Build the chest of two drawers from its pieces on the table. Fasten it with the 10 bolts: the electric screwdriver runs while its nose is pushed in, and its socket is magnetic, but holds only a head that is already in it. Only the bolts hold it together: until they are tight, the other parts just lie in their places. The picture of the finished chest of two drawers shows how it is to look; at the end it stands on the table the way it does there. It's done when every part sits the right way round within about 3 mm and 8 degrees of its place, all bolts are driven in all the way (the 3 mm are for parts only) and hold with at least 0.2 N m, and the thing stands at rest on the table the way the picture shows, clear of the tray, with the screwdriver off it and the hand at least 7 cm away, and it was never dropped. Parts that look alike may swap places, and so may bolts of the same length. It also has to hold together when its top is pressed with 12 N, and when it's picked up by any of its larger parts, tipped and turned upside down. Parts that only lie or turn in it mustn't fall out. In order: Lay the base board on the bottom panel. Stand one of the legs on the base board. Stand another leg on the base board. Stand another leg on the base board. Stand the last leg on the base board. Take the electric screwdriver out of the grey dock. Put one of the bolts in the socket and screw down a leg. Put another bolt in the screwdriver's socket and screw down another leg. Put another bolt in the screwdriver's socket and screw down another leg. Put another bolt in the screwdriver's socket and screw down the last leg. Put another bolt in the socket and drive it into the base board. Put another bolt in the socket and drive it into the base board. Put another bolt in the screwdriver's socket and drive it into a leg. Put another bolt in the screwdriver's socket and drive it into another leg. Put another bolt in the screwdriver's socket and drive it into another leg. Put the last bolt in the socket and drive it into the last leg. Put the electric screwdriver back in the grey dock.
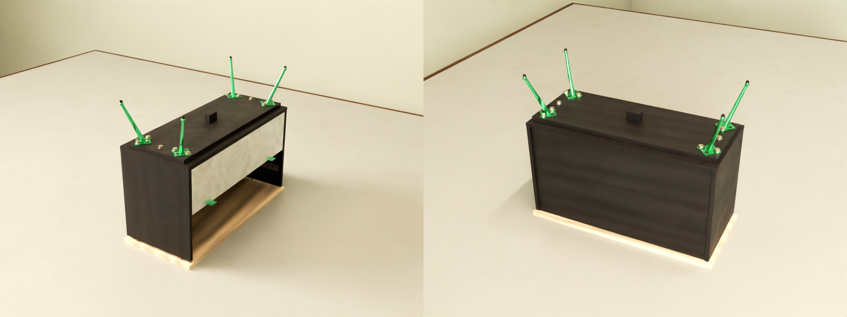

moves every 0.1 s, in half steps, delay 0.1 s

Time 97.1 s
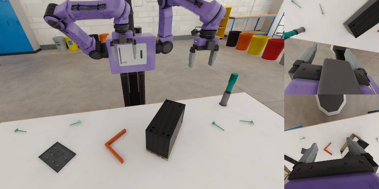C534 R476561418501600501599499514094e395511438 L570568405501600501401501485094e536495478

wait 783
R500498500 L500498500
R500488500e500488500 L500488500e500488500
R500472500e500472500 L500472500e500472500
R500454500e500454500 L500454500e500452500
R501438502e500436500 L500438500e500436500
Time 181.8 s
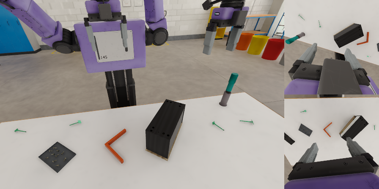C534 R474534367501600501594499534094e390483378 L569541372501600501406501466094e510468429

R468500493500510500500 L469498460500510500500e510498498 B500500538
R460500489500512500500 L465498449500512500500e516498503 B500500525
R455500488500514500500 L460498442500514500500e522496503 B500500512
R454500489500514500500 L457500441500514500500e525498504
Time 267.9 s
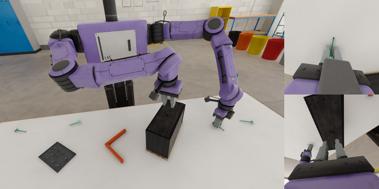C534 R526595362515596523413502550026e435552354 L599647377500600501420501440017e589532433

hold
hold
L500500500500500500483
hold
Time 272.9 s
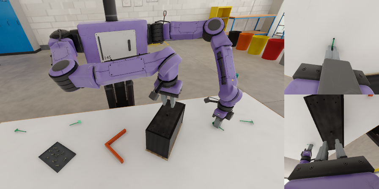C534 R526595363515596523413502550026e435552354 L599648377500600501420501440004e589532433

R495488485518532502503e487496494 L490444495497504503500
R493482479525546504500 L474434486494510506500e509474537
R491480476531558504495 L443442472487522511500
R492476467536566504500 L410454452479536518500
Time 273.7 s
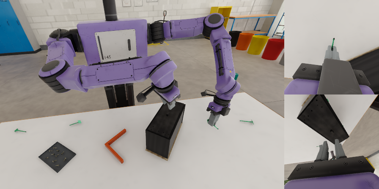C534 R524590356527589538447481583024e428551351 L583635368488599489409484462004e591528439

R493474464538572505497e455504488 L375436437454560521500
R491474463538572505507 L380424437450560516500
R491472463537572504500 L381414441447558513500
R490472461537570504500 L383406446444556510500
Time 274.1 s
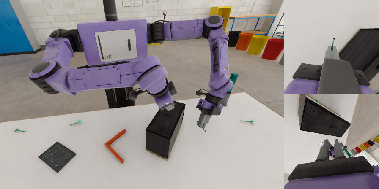C534 R523585350541580542487459590021e419551348 L561625357469591471405469503004e592530442

R492472460537570504500e450502492 L385398452441556508500
R492474460540570505500 L389392457440556505500
R494478460538570505497 L398392464439552501500
R497482463536566504507 L407394472440548498500
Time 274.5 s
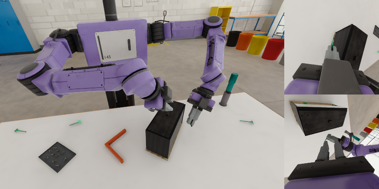C534 R522581344554574540517444581021e413551347 L546611350457580458411471536004e592531445

R505494473529554502500e474504499 L423404481444542497500e504516524
R520512491520538501500 L438416488452534496500
R524522502 L457438494465524498500
R521520505 L477464495480514499500
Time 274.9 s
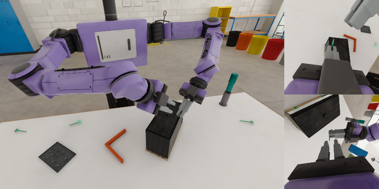C534 R523580340564569534541432560018e409551347 L533596346446566448423487563004e593532448

hold
hold
hold
L498498501
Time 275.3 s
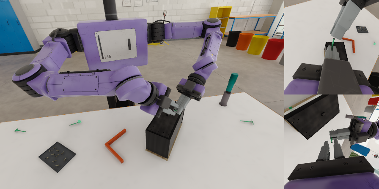C534 R526582340565568533544431558018e410552347 L530592345443562446427493568004e593533448

hold
hold
hold
L500500500
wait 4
R501500502502500499500
R506506506503500497500
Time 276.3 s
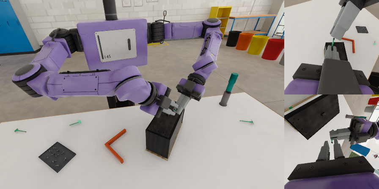C534 R526582340565568533544431558018e410552347 L530592345443562446427493568004e593533449

R516514509507498495500
R523522511
R526524512505498496500
R520518510
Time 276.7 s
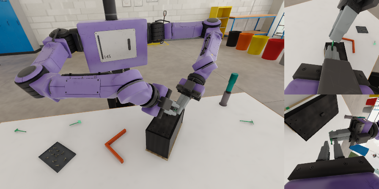C534 R527584341566566535542429556018e411554348 L530592345443562446427493568004e593533449

R511512507
hold
hold
hold
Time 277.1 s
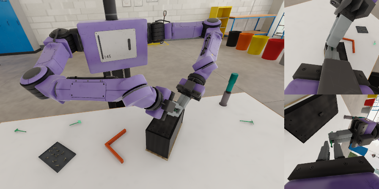C534 R530586343567565536541428555018e413555348 L530592345443562446427493568004e593533449

R500500500500500500482
hold
hold
hold
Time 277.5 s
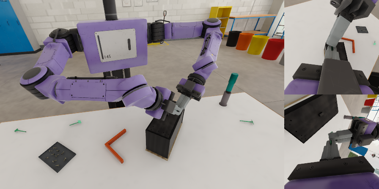C534 R530586343567565536541428555004e413555348 L530592345443562446427493568004e593533449

hold
hold
hold
hold
hold
hold
hold
L500500500498500501500
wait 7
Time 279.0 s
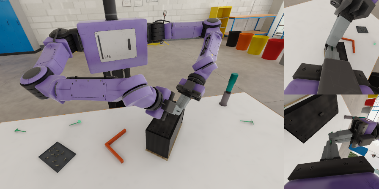C534 R530586343567566535541428556004e414555348 L530592345443562445427494568004e593533449

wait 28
L498498501500500500516
hold
hold
L500500500
L501500502
L512488510
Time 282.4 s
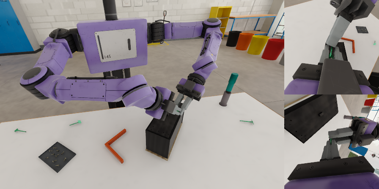C534 R530586343567565536541428555004e413555348 L530592345443562445427494568020e593533449

L525474523
L544466535504496501500
L561472544510490503500
R487502500496510506500 L586496545523476505500
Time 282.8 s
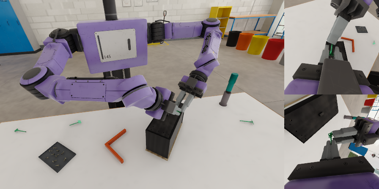C534 R530586342567565536541428555004e413555348 L533589348444562445427493568020e593533453

R467506497493522511500e457486492 L607526544534462507500
R441510496487540517500 L625548540546450509500
R420514497485552523500e409454488 L631560540550442508500
R406514498482562526500 L634564541550438508500
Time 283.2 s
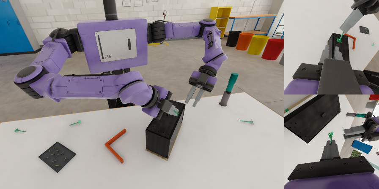C534 R526587342567569527550431553004e408553348 L548590355450568446417482553020e593534464

R397518497480568528500e418438496 L634564541549436506500
R401524497482566528500 L638564542546434505500
R410532498484560525500 L639562539546434503500
R436542500488544519500 L641560538543432502500
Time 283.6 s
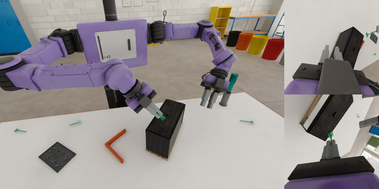C534 R511590342560580498575445538004e394544346 L568600361465580451406469517020e593536469

R460548502 L639558539540432498500
R482542502 L639558539537430497500
L638558542537430495500
R498512501 L639560539533430492500
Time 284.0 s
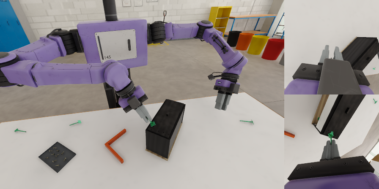C534 R503598342551584483585454525004e391542347 L592610367482590461409470471020e593537468

L640562541533430490505
L639562539528428488500
L639560539526428484510
L640558541523428481500e503500448
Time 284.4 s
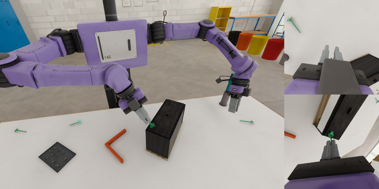C534 R503599342551584483585454525004e392542347 L613619373498596473426481435020e594535462

L638556542520428480519
L632556542516432479500
L623556534514438480500
L596558525511454483500
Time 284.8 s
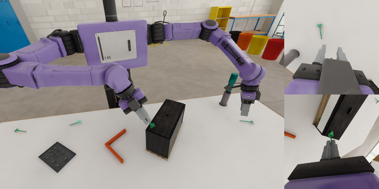C534 R503599342551584483585454525004e392542347 L632627378513598485451493413039e594536455

L564558511
L534546505
L515528501501496496504
hold
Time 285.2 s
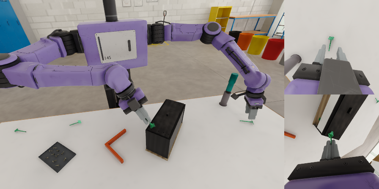C534 R503599342551584483585454525004e392542347 L644636381521597493469500405039e593538445

L500504500499500498497
L500500500
hold
hold
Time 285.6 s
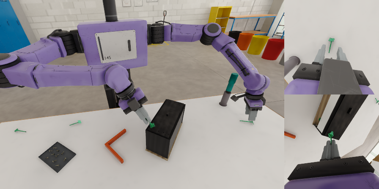C534 R503599342551584483585454525004e392542347 L645638381523597493469501405040e592539444

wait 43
R500506500499502504500
R502514499500504506500
R502518499501504508500
R502518499500504506500
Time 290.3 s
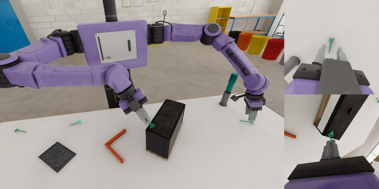C534 R503599342550585482586455525004e392542347 L645638381523597493469501405040e592539444

R500514500
R500510500
hold
hold
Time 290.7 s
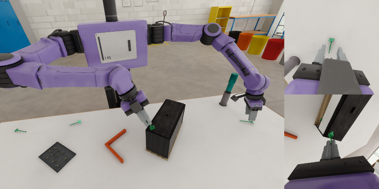C534 R503602342547586481587458523004e394542346 L645638381523597493469501405040e592539444

R500502500501500502500
hold
hold
hold
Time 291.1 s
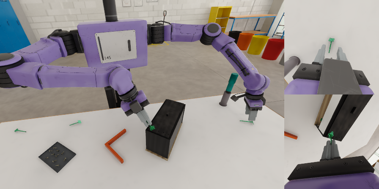C534 R503602342546587482588458523004e395542346 L645638381523597493469501405040e592539444

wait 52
L500504500500500500489
L503514501
L505524502500500500477
L508536504
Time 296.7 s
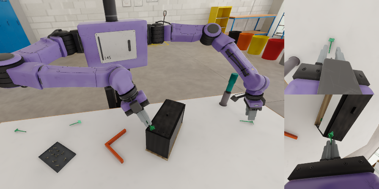C534 R503602342546587482588458523004e395542346 L645639381523597493469501405018e592539444

L510542503500502500500
L509544501
L508538499
L504526499
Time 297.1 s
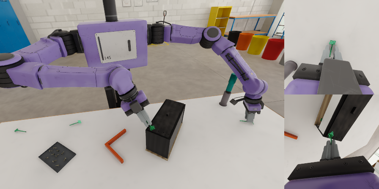C534 R503602342546587482588458523004e395542346 L646645382522597493468501405017e591543440

L502512499500500500503
hold
L500500500500500500495
hold
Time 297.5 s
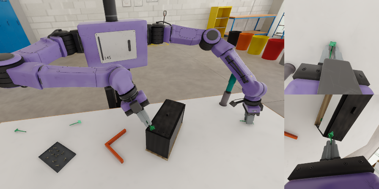C534 R503602342546587482588458523004e395542346 L647647382522597493468501405020e591545438

L500500500500500500483
hold
hold
hold
hold
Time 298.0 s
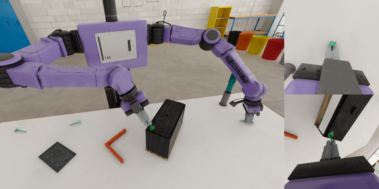C534 R503602342546587482588458523004e395542346 L647647382522597493468501405004e591545438

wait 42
R498502501500500500514
R498502501500500500505
R500502500
hold
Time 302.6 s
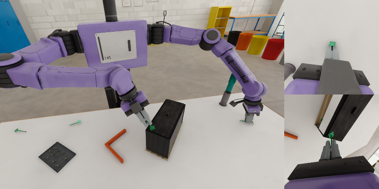C534 R503602342546587482588458523008e395542346 L647647382522597493468501405004e591545438

hold
hold
R500500500500500500510
hold
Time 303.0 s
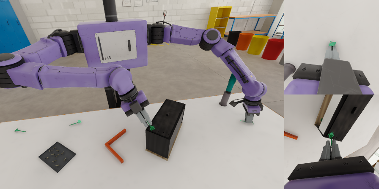C534 R503602342546587482588458523018e395542346 L647647382522597493468501405004e591545438

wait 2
R494490502 L499490498
R485472505 L496470499
R476452511498498501500 L485448499499498503500
R473436514496492501500e472470504 L469432496495494510500
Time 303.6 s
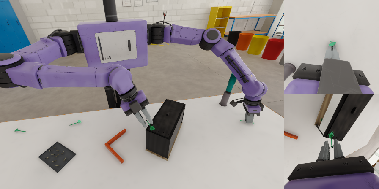C534 R502600342546587482588458523018e393540346 L647645381522597493468501405004e591542440

R486434516493480505500 L442430491491488522500e512464551
R514442514489462510500 L410438481486480539500
R539454514482444515500 L384448474483472553500
R556460514479434518500e563482492 L368450469479468561500
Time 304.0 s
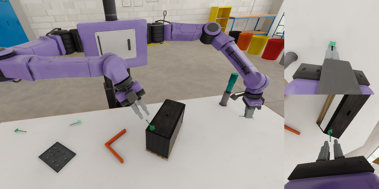C534 R500592344546587483586460532018e391537347 L639636380514599490474494404004e593538446

R562460514477430519500 L360450465477466566500e504498554
R563462516477428519500 L354446461476466568500
R561464516476428517500 L352444460476466568500
R563462516476426517500 L352440455476466568500
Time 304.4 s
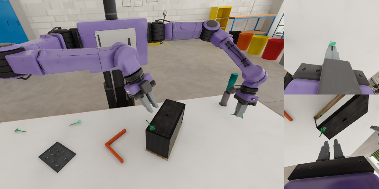C534 R509586346543590489571474565018e402534345 L619628375485597479496478403004e594536454

R563462516476426517500e582482509 L353440453476466568500
R564462513475426520500 L355440452476466568500
R562462514475428520500e587488518 L360438453476466568500
R564458513474428518500 L361434456476466568500
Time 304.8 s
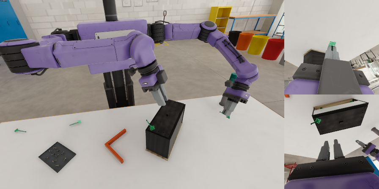C534 R520579349536593494537492593018e418531347 L593618367455580460526469409004e594539463

R560464514476430517500 L364434460476466568500
R558472513478432516500e582494528 L364434460476466568500
R550488510481442513500 L366436459475466566500
R540516505486460509500 L368438458475466566500
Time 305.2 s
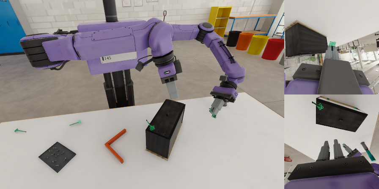C534 R528574351530595494504504600018e428529350 L575608361441558444550471418004e593540467

R526530501 L371440459477464566500
R513528500 L371440461478464568500
L376442464479464565500
L383446465480466562500
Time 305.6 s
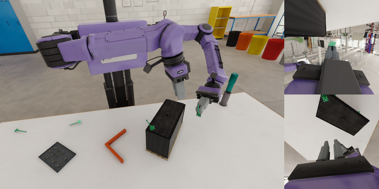C534 R533577351527596494487510599018e435531353 L555598355437528427572483432004e593542468

L399454468482470555500
L418464472485474546500
L441474479489480534500
L466486487
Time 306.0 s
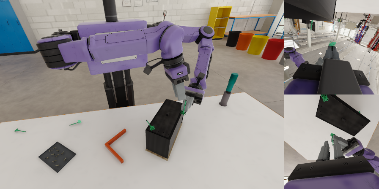C534 R533578351528596494487510599018e435531353 L538590350445501416584502445004e593545462

hold
hold
L498500501501498502500
hold
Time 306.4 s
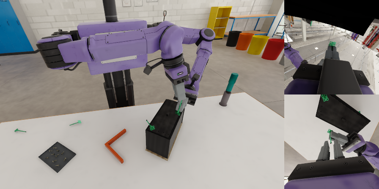C534 R533578351528596494487510599018e435531353 L534588348450494414586507450004e593547459

hold
R500500500
hold
hold
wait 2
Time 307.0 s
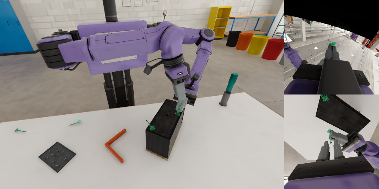C534 R534578351528596494487510599018e435531353 L534588348451494413586508450004e593547459

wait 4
R502504499501500502500
R508516497499502504500
R511528496500502506500
R513536495500502506500e525518510
R513532495499502504500 Le500500500
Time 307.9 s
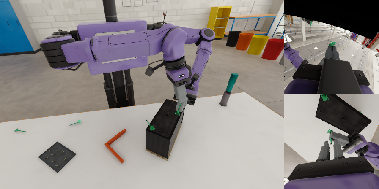C534 R535581351525597494487510599018e438532354 L534588348451494413586508450004e593547459

R508522497
hold
hold
hold
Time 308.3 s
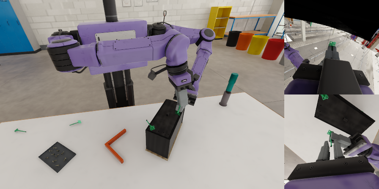C534 R536584350524597493488510599018e439535355 L534588348451494413586508450004e593547459

R500500500500500500482
hold
hold
hold
hold
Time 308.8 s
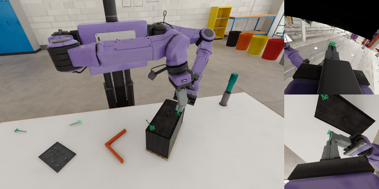C534 R536584350524597493488510599004e439535355 L534588348451494413586508450004e593547459

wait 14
L500500500500500500516
hold
hold
hold
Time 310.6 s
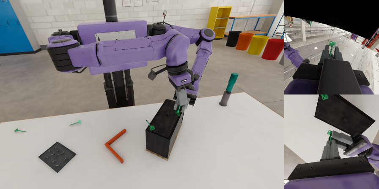C534 R536584350524597493488510599004e439535355 L534588348451494413586508450020e593547459

L501500504
L509500518
L519502536
L530502553
R499500504499498498500 L540504564
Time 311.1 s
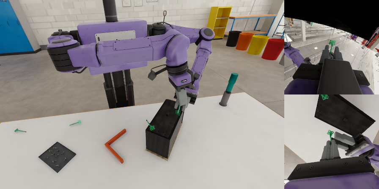C534 R536584350524597493488510599004e439535355 L535588351451494413586508450020e593546461

R498504524495490498500 L555502563498500501500
R497510550490478497500 L565500555
R492514584485464495500 L562502548
R491518610483452493500e487506492 L549502542500502500500
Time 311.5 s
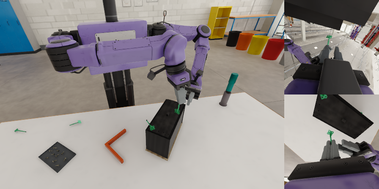C534 R536585354526596492482513597004e439535354 L544589360451493413587508451020e592544472

R486520626478444493500 L530502530
R485522635478438493500e497516497 L514502516
R485522641476436492500
R489522640478438491500e515518507
